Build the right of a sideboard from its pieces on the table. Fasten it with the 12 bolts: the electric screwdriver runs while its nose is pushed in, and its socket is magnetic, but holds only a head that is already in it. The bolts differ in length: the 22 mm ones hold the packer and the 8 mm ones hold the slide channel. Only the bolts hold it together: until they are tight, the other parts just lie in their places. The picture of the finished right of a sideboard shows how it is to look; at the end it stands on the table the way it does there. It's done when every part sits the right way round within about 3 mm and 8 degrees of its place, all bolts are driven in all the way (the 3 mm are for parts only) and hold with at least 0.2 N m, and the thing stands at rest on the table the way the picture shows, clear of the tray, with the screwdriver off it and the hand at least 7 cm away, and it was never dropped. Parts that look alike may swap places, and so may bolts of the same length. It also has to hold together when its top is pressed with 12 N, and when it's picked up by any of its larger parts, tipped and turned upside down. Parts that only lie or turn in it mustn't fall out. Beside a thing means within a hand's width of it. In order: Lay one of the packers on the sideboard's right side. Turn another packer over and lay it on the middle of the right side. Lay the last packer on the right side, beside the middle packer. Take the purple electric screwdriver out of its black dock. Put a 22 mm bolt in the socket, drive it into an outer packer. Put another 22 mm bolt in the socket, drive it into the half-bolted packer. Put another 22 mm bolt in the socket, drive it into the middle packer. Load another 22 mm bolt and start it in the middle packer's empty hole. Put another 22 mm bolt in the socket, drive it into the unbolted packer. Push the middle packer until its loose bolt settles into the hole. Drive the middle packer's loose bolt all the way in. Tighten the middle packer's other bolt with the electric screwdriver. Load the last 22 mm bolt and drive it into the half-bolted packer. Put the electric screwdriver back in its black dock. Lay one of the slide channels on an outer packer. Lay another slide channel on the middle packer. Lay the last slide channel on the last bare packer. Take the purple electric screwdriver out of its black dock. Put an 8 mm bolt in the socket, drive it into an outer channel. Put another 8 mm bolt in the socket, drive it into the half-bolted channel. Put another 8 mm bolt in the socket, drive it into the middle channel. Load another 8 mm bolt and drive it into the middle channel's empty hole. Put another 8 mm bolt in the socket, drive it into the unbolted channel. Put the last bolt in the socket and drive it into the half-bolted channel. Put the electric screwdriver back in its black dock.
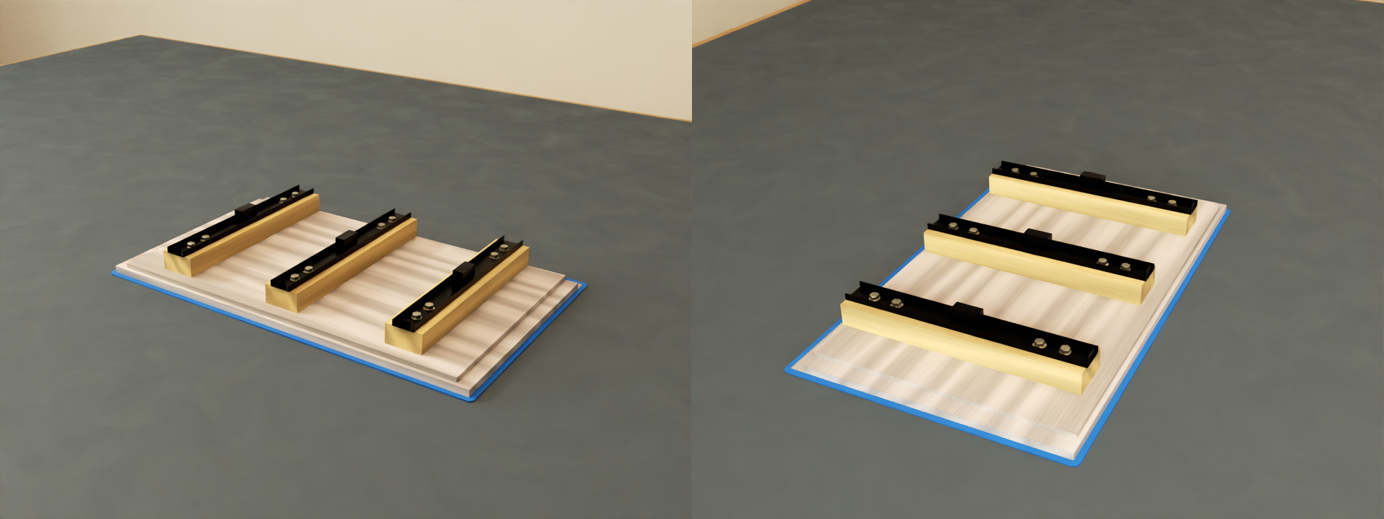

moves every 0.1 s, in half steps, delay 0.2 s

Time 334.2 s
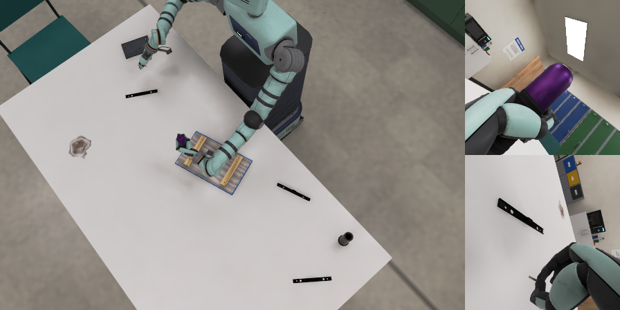C570 R364962538463590522445498417000t515534590i516544592m505536558e410931617 L419920430478481596595518525000t531449588i516471565m505474563e501934451

R542466412503476521500 L474430524501492497500
R542466412503476521500 L473428525500492496500
R542468412503476521500 L473428525500492496500t497488492e496490493
R542468412503474521500 L474432524502492496500
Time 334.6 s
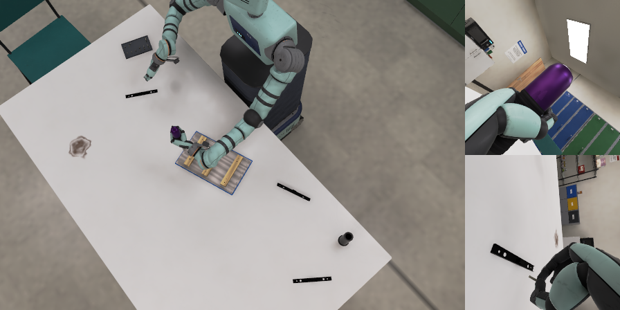C570 R373955517445582517462494408000t514534590i516544592m506536558e408935601 L413906435474481595594516529000t531449588i516471565m505474563e499934453

R545468413503474521500 L474438524501492497500
R545470413504476519500 L472438527500490496500e488486495
R543468414504476519500 L468438529502490495500e495482487
R543466414503474521500 L464442534500490496500t498489493
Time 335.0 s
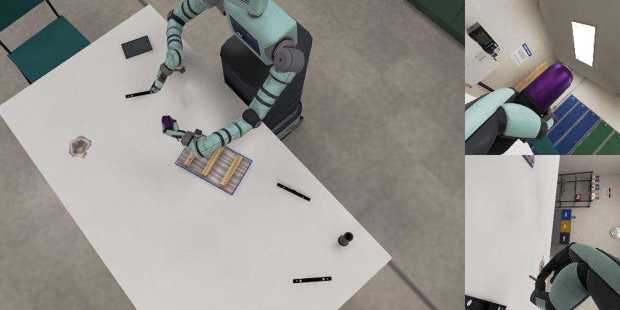C570 R381948497430571508482493402000t514534590i516544592m506536558e406936584 L406892440468481593593513535000t530449587i516471565m504474563e497932452

R542466412503474521500 L462448538499488494500
R541470415503474521500e492470429 L458458540501486493500
R540472416502474520500t501501500 L455466542501486493500e481480499
R539470414502476520500 L453472543501486493500t498489494e486476492
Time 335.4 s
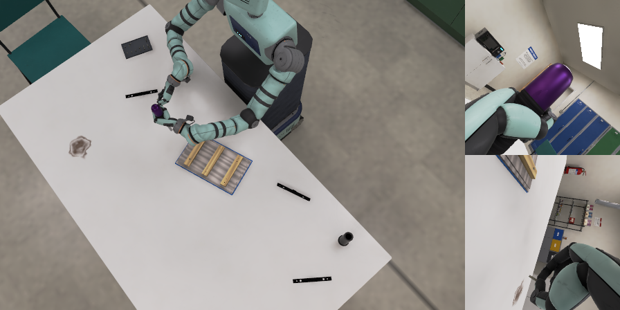C570 R390941476419559496501495400000t514534590i516543592m506536558e405932568 L397881447460482590590508542000t530449587i516471565m504474563e494928451

R539468414505476520500 L455478539501486493500
R531472429503478517500 L463480532501488493500
R523480450501484511500 L472484527499490494500
R513488474500492504500 L483488519498494497500
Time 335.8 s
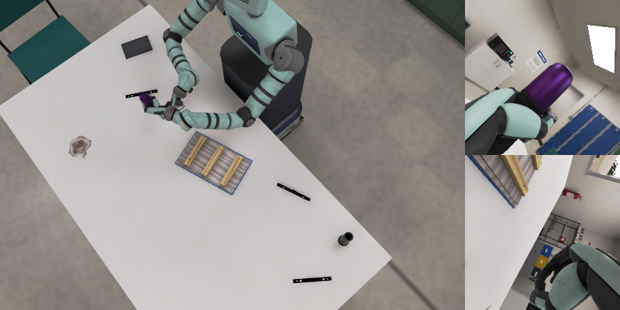C570 R398935457413545482520500402000t515534590i516543592m506536558e405924553 L387876455450483585586503551000t530449588i516471565m504473563e490923451

L496494509
R501496502500498500500
hold
hold
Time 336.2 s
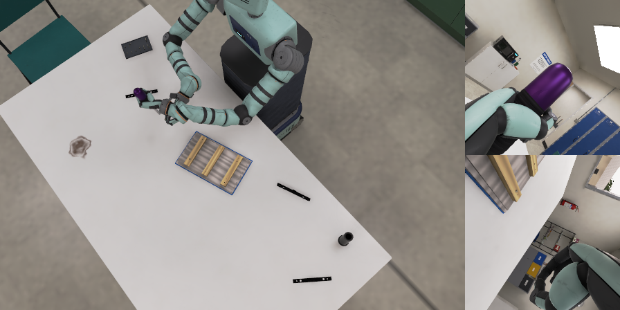C570 R400933451412542478525501403000t515534590i516543592m506536558e406923550 L383875458447484583584501553000t530449588i516471565m504473563e488922452

hold
Rt500501499
hold
hold
Lt498488492
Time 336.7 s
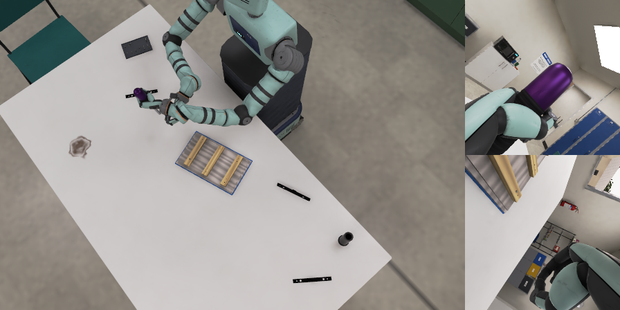C570 R400933451412542478525501403000t515534590i516543592m506536558e405923550 L383875458447484583584501554000t530449588i516471565m504473563e488922452

hold
hold
hold
hold
Lt498489493
hold
Lm501490483
hold
hold
hold
hold
hold
hold
hold
hold
hold
hold
hold
hold
hold
hold
hold
hold
hold
hold
hold
hold
Lm500490482
hold
hold
hold
hold
hold
hold
hold
hold
hold
hold
Lm501490482
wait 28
Li502491476
hold
hold
L502496503499500498500
hold
hold
hold
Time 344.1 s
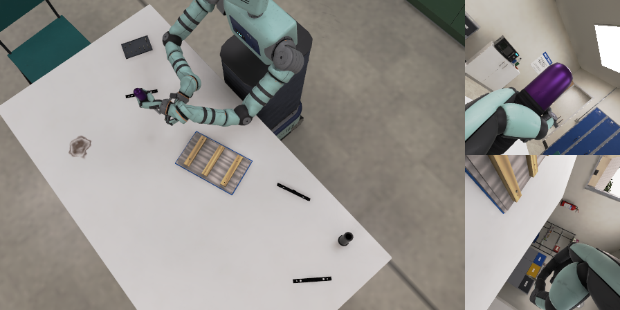C570 R400933451412542478525501403000t515534590i516543592m506536558e405923550 L383875458447484583584501554000t531449587i517471565m505473563e488922452

hold
L504496502500502500500i501491476
L509518500504510500500
L517540497508518502500e515512494
L519546496508520502500
L516538496506518503500e507508501
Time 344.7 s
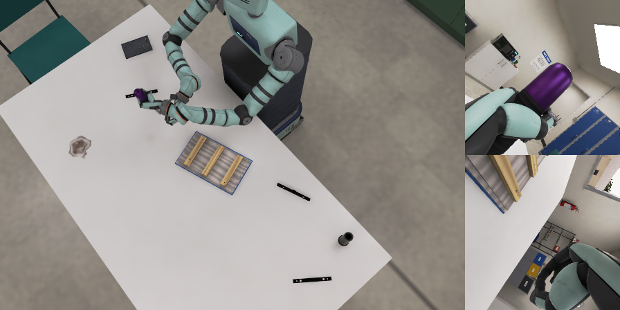C570 R400933451412542478525501403000t515534590i516543592m506536558e405923550 L384878458452481586587499549000t531449587i516471565m505473563e490924451

L512526500504512502500
L509518504e507502496
L506508506
hold
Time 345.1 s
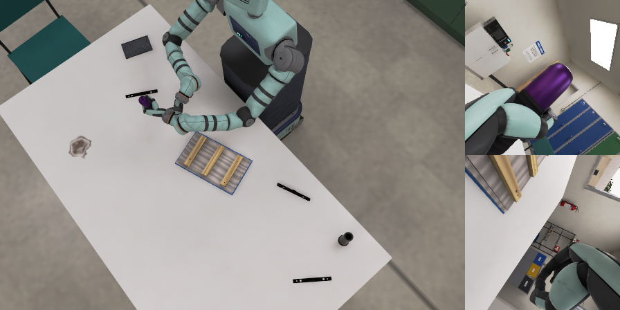C570 R400933451412542478525501403000t515534590i516543592m506536558e405923550 L387887457461476589592499540000t531449587i516471565m505473563e492926451

R503496501
hold
hold
Ri501498499
R502496503 Li501490476m500490483
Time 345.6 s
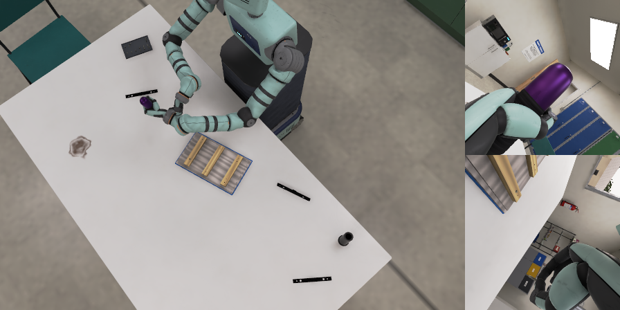C570 R400933451412542478525501403000t515534590i516543592m506536558e406923550 L387888457462476589592499539000t531449587i516471565m505473563e493927451

hold
Ri500498499
hold
hold
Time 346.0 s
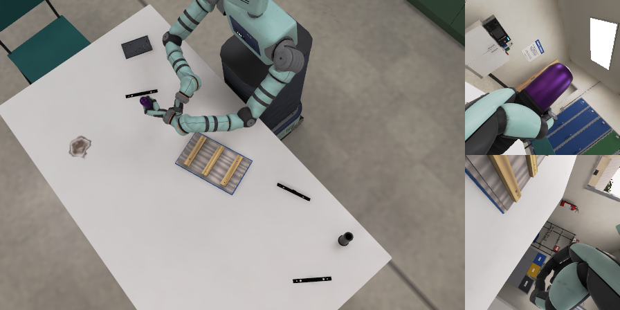C570 R400933451412542478525501403000t515534590i517543592m505537558e405923550 L387888457462476589592499539000t531449587i516471565m504473563e493927451

hold
hold
hold
hold
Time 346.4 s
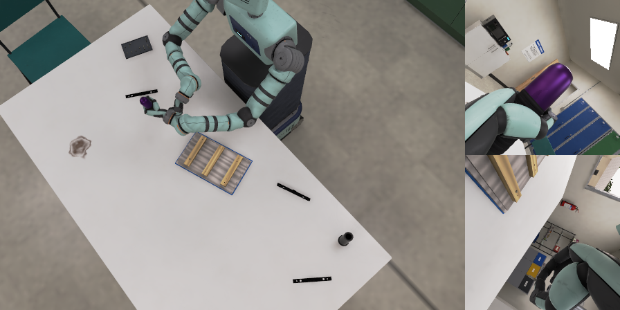C570 R400933451412542478525501403000t515534590i516543592m505537558e405923550 L387888457462476589592499539000t531449587i516471565m504473563e493927451

hold
hold
hold
hold
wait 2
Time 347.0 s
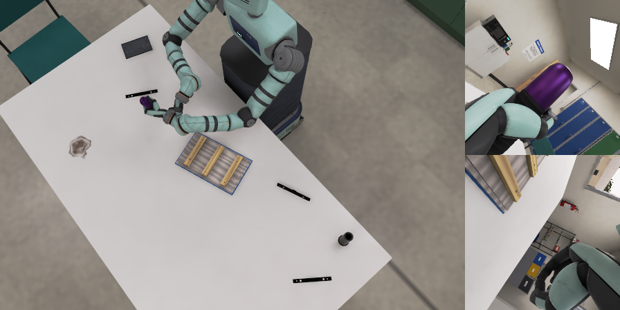C570 R400933451412542478525501403000t515534590i516543592m505537558e405923550 L387888457462476589592499539000t531449587i516471565m504473563e493927451

hold
hold
hold
Lm501490482
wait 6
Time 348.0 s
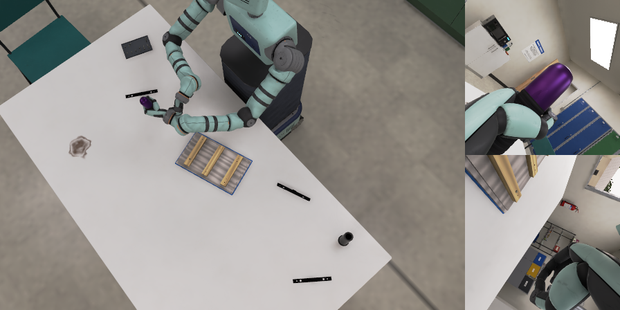C570 R400933451412542478525501403000t515534590i516543592m505537558e405923550 L387888457462476589592499539000t531449587i516471565m505473563e493927451

L503500501
L503502501
L503500501t497489494
hold
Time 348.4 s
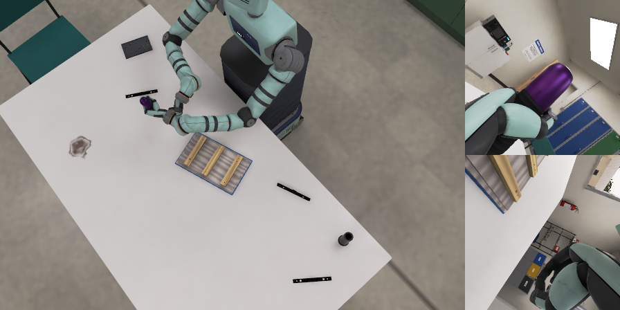C570 R400933451412542478525501403000t515534590i516543592m505537558e405923550 L387888457461476589592499539000t531449587i516471565m505473563e493927451

hold
hold
hold
R501498502
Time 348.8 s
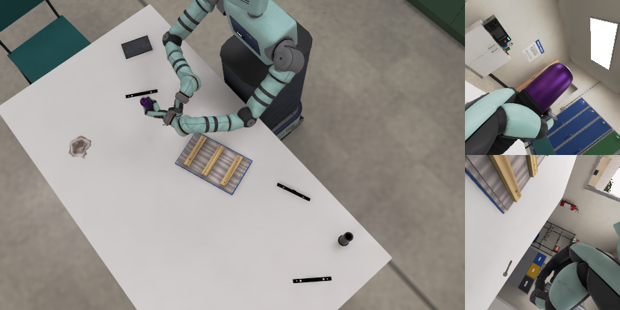C570 R400933451412542478525501403000t515534590i516543592m505537558e405923550 L388889457462476589592499539000t530449588i516471565m505473563e493927452

hold
hold
hold
hold
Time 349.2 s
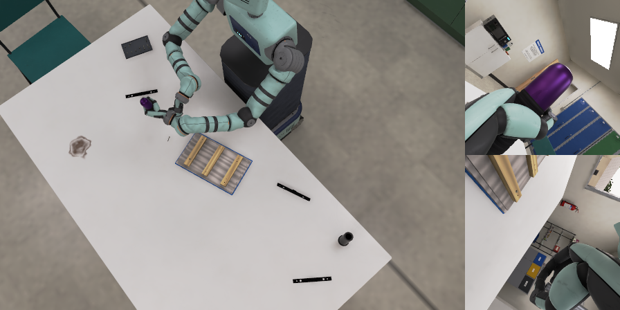C570 R400933451412542478525501403000t515534590i516543592m505537558e405923550 L388889457462476589592499539000t530449588i516471565m504473563e493927452

Lt498489493
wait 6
Lm500490482
hold
hold
hold
hold
L503498505
L502500508
L504500507
L503500505t499489493
hold
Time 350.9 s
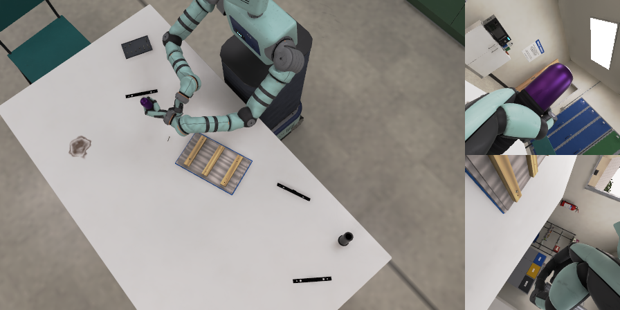C570 R400933451412542478525501403000t515534590i516543592m505537558e405923550 L388889457462476589592499539000t530449588i516471565m504473563e493928452

L503496501
L503494501
L501490502
L501486502
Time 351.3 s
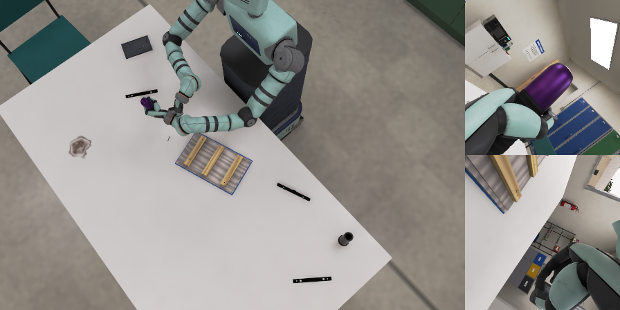C570 R400933451412542478525501403000t515534590i516543592m505537558e405923550 L388890457462476589592499539000t531449587i516471565m504473563e493928452

L501482502
L499478503
L498476501t498489493i502491476m501490482
L500474500
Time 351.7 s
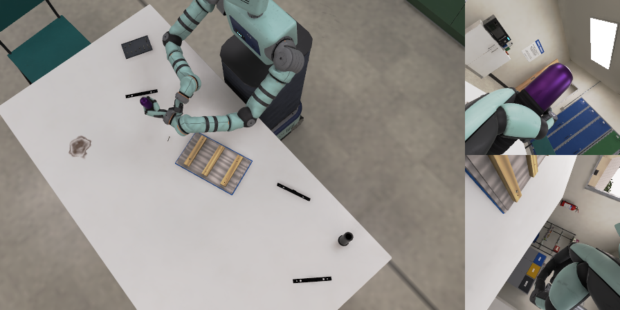C570 R400933451412542478525501403000t515534590i516543592m505537558e405923550 L387888457462476589592499539000t531449587i516471565m504473563e492926451

L500474500
L500478500
L500482500
Lt497489494
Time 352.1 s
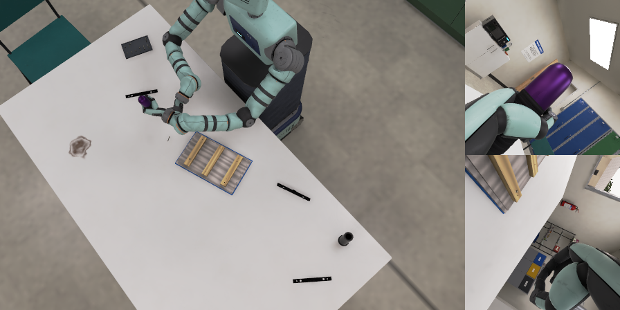C570 R400933451412542478525501403000t515534590i516543592m505537558e405923550 L387883457462476589592499539000t531449587i517471565m505473563e491923450

hold
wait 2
Li501490476
hold
hold
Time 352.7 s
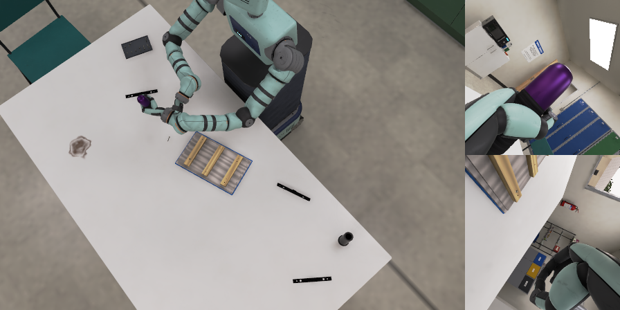C570 R400933451412542478525501403000t515534590i516543592m505537558e405923550 L386882456462476589592499539000t531449588i516471565m505473563e491923449

L501494502
hold
hold
hold
hold
hold
hold
hold
hold
hold
Li501490476
hold
hold
Lt498488493
hold
hold
hold
hold
Lm500490482
Lt498488492
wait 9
Lt497489493
hold
hold
hold
hold
hold
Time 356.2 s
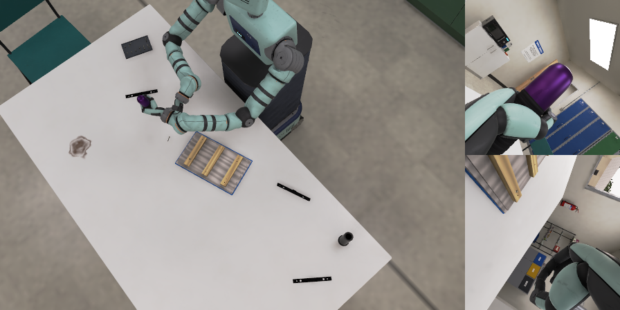C570 R400933451412542478525501403000t515534590i516543592m505537558e405923550 L386882456462476589592499539000t530449588i516471565m505473563e491923449

hold
hold
hold
hold
hold
hold
Lm501490483
hold
Lt498489494
hold
hold
Lt498489493
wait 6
R512494505t500501500i500500499m500500501 L501488502
R524490510i500501500m500500502 L501478497m501490482
R529488516499500498500t500495500i499507500m500499503 L501482469497508502500i502491476
R529486523498502497500t500494500i499507500m500500503 L503494432495518507500
R500488537498506492500i499506500e493506520 L514508423494524510500
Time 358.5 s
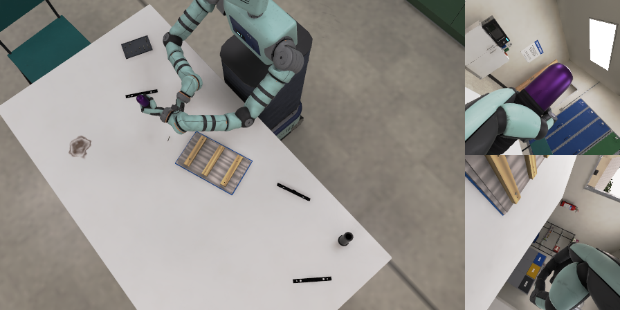C570 R403932452412543477525501403000t515534590i516544592m506536560e407924551 L386880455463476590592499538000t530449588i516471565m505473563e489919448

R463494553498510488500 L529518438494524510500t498489493
R441496563497512483500 L546528467494518510500
R434496567496514481500 L562536495495516507500m500490482
R436496566496514481500 L573544507496514505500
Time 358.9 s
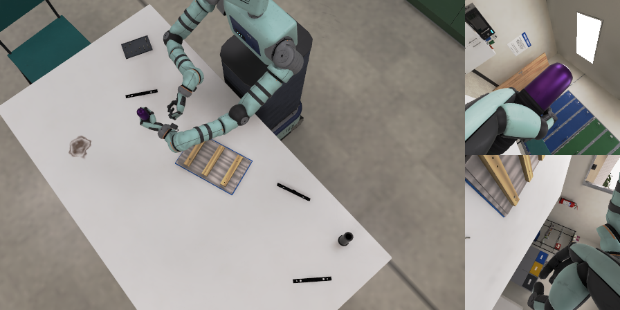C570 R400931461415549481520498402002t515529590i515550592m506536562e404926559 L390883439480476595597508523000t531449587i517471565m505473563e485910446

R440494561496514481500e477490557 L579548513496514505500
R443496553495516480500 L581550521497514506500i501490476
R447498544496518477500 L583552529497514506500
R460498527496520472500 L584554535496514505500
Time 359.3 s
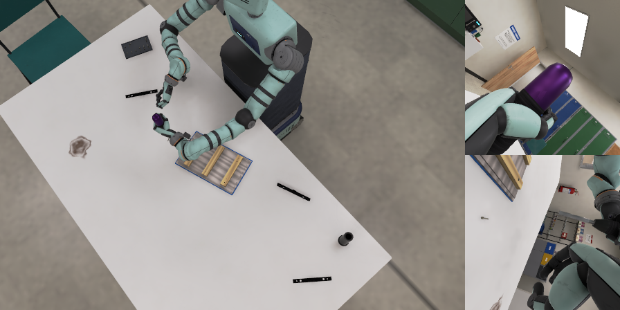C570 R386931476422561488509492401002t515528590i515551592m506536562e399925573 L406894441490477597598513513000t531449587i517472565m505473563e496924446

R473498506495524466500 L584554535496514505500
R486498492495522466500 L582554532496512505500
R495498487494518473500 L576554528498512504500
R498498492497512486500 L557552523498510504500
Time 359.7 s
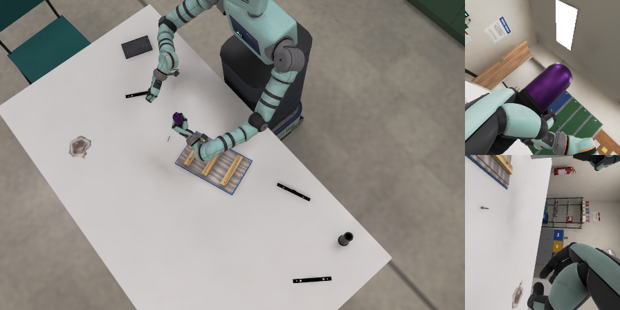C570 R378932480437578497491488401002t515528590i515551592m506536562e399926571 L425907448499479598598518505000t531448587i516472565m505473563e511938450

L534550515
R501496502 L516542512498504501500
R501496502500500500500 L507530508i501490476
L502514503
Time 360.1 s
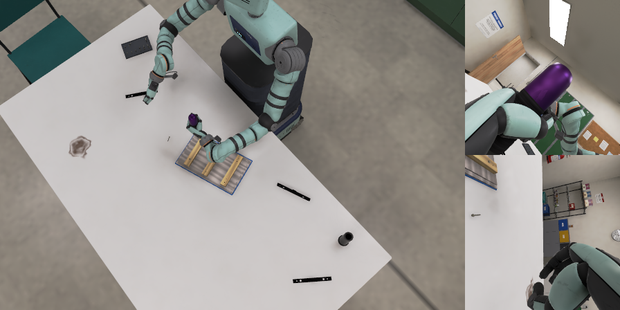C570 R378932478445583499483488402002t515528590i515551592m506536562e400926569 L435919451503480598598520501000t531448587i516472565m505473563e517943454

L502502503497502499500
R504496502
hold
hold
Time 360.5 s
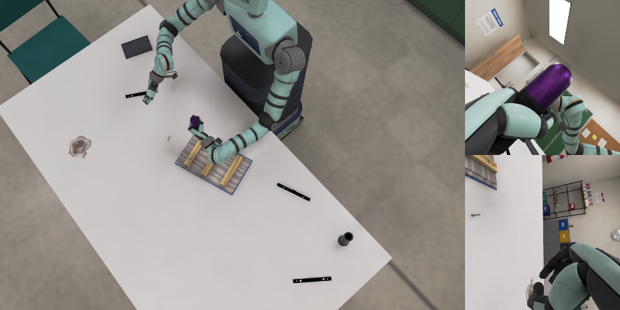C570 R378932478445583499483488402002t515528590i515551592m506536562e400926569 L435922451505480598598520499000t531448587i516472565m505473563e517943454

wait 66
Lt497489494
hold
hold
hold
hold
hold
hold
hold
hold
hold
Lt498488493
hold
hold
R499498507499502498500 Lt498488492
R496506525498506497500
R493514548498512492500
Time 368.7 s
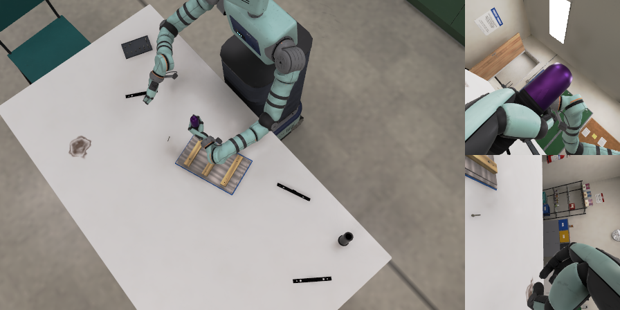C570 R378932478445583499482488402002t515528590i515551592m506536562e400926569 L435922452505480598598520499000t530449588i516471565m505473563e517943454

R486520572496520489500
R481524589495524487500
R484528594497524486500
R486528593497526486500e513516571
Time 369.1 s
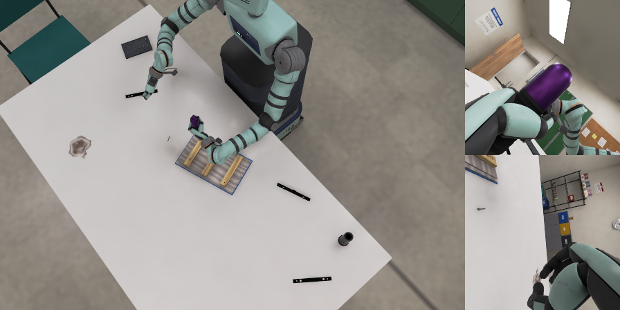C570 R375937490451587503470487405002t515528590i515551592m506536562e402931581 L436922451505480598598520499000t531449588i516471565m505473563e517943454

R484526589497526486500 L501496502
R482526590497526486500i500499500
R482526593497526486500
R480526594497526486500
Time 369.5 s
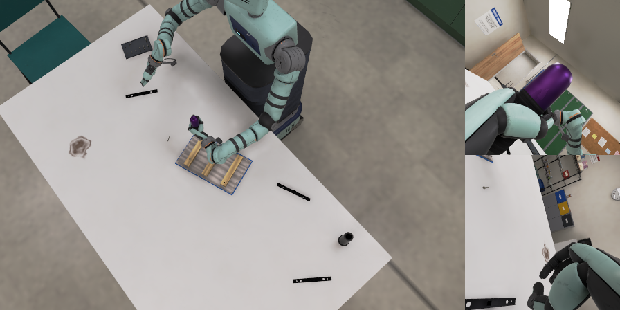C570 R372943511462592508452488413002t515528590i515551592m506536562e406934598 L435922452505480598598520499000t531449588i516471565m505473563e517944453

R482528593497526486500t500501500
R482528593497526486500
R482528595495526487500
R482528595495526487500
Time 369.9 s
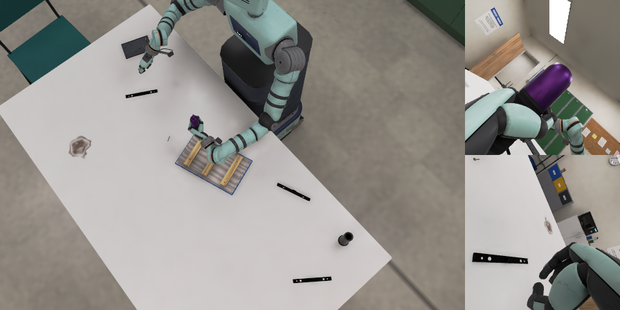C570 R368950532475596511434491425002t515529590i515550592m506536562e412934614 L435922452505480598598520499000t531449588i516471565m505473563e517944453

R485526591497524486500
R485524591497524486500
R483526592497526486500
R482526593497526486500i500499500
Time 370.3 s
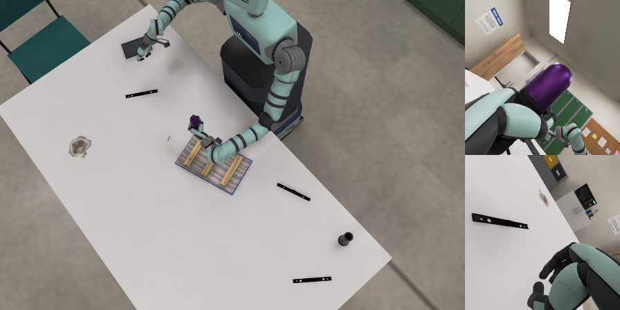C570 R364956550486599510422496437001t515529590i515550592m506536562e418932626 L435922452505480598598520499000t531449588i516471565m505473563e517944453

R483526592497526486500t500502499i501497498m500500499 Lt498489493
R484526594497526486500t500500501i500499500m499500500
R484528594497524486500
R483528588496522489500t500500501m500500501e524498518
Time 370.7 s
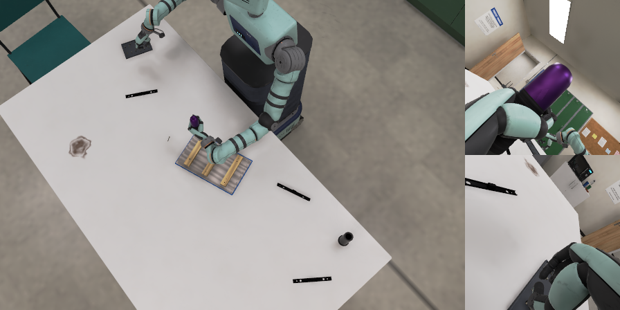C570 R360964573501600508410505456000t515530590i516548591m506536562e428929638 L435922452505480598598520499000t531449587i516472565m505473563e517943453

R487520570498518492500
R493510545499514494500
R498502522
hold
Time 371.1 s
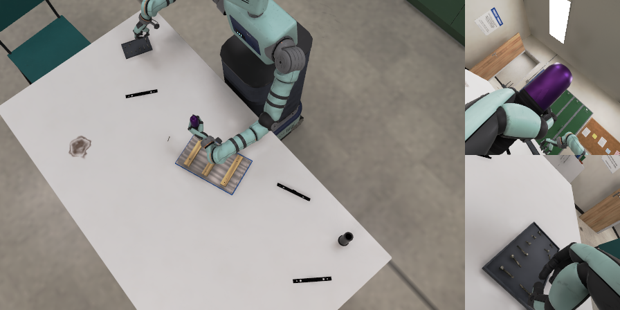C570 R357969589510599504406511469000t515529591i515549592m505536562e432928642 L435922452505480598598520499000t531448587i516472565m505473563e517944453

hold
hold
hold
hold
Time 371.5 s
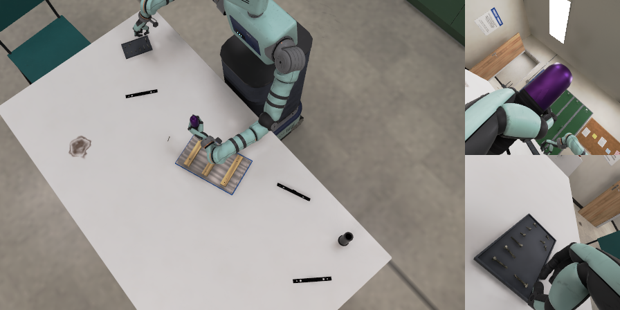C570 R357970592512599503405512472000t515530591i515549592m505536562e433927642 L435922452505480598598520499000t531448587i516472565m505473563e517944453

hold
hold
hold
hold
hold
hold
hold
hold
hold
hold
hold
hold
Li502490476
hold
hold
hold
hold
hold
hold
hold
hold
Li501490476
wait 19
Li501490476
hold
hold
hold
hold
hold
hold
hold
hold
hold
Lm501490483
hold
hold
hold
hold
hold
hold
hold
hold
hold
hold
hold
Lm500490482
hold
hold
hold
hold
hold
Lt497489493
hold
hold
hold
hold
hold
hold
hold
hold
hold
Lm501490482
hold
hold
hold
hold
hold
Lt498489494
hold
hold
Lt498489493
hold
hold
hold
hold
hold
hold
hold
hold
hold
hold
hold
hold
Lm500490482
hold
R502498499
R505508493500496500500
R510518485502492499500
R508520486502494499500 Li502490476
